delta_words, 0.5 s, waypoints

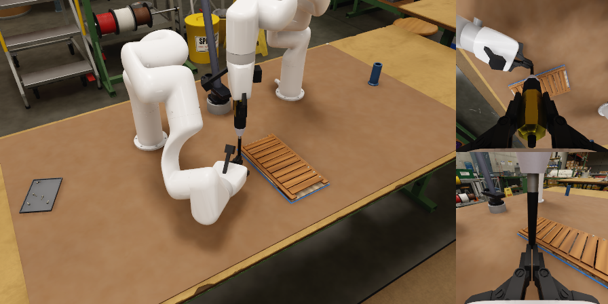R 23 803 921, 33 18 93, 94 0 -33, 2. L 30 605 941, 0 100 1, -17 -1 99, 33. Camera 900, 0 64 77, 100 1 0

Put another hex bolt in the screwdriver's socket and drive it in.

R right 1 down 1 tipaway 0 open 15 L right 1 up 1 tipaway 0 close 33
